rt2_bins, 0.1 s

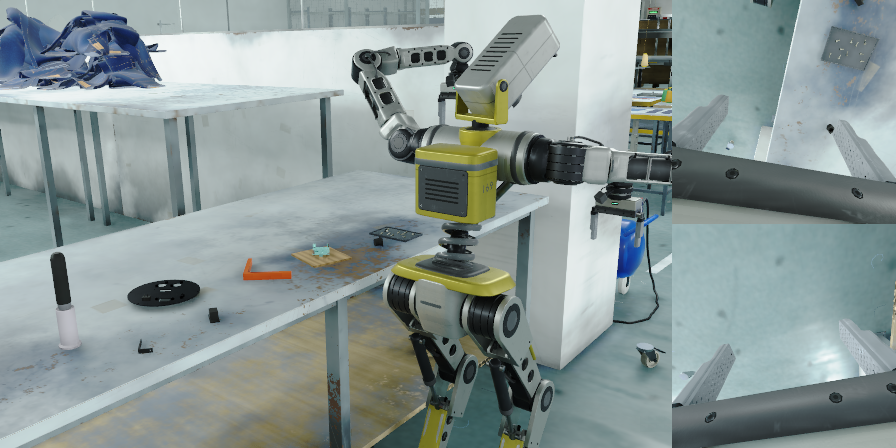R 442 -204 67, 0 0 -100, 0 100 0, 110. L 356 259 370, 0 0 -100, 0 100 0, 110. Base. Camera -1426 -861 649, 71 65 -27, 67 -74 -3

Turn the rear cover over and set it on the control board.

0 128 128 128 128 128 128 0 128 128 128 128 128 128 0 106 128 128
